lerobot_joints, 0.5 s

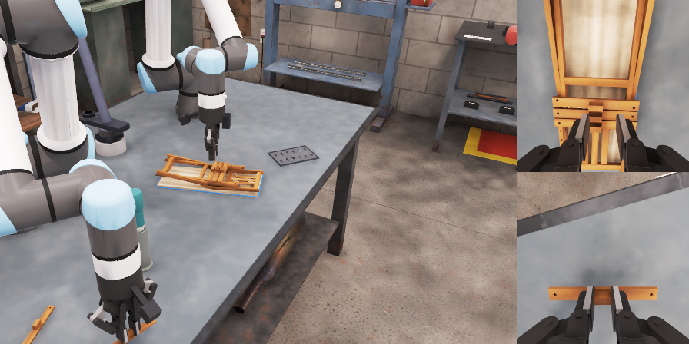R joints -34 22 106 129 90 -19, 609 -626 80, 0 0 -100, -26 -96 0, 17. L joints 36 14 112 127 90 -122, 405 4 102, 1 0 -100, -38 93 0, 28. Camera 1077 -1069 772, -38 78 -51, 89 45 3
{"right_j1.pos": -34.1, "right_j2.pos": 21.9, "right_j3.pos": 105.6, "right_j4.pos": 128.6, "right_j5.pos": 89.6, "right_j6.pos": -18.8, "right_grip.pos": 19, "left_j1.pos": 36.1, "left_j2.pos": 14.5, "left_j3.pos": 112.2, "left_j4.pos": 127.3, "left_j5.pos": 90.3, "left_j6.pos": -121.8, "left_grip.pos": 33}

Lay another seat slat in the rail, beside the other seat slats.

{"right_j1.pos": -23.4, "right_j2.pos": 16.2, "right_j3.pos": 105.9, "right_j4.pos": 122.9, "right_j5.pos": 89.6, "right_j6.pos": -14.5, "right_grip.pos": 0, "left_j1.pos": 28.2, "left_j2.pos": 3.4, "left_j3.pos": 117.7, "left_j4.pos": 121.5, "left_j5.pos": 90.2, "left_j6.pos": -112.2, "left_grip.pos": 33}
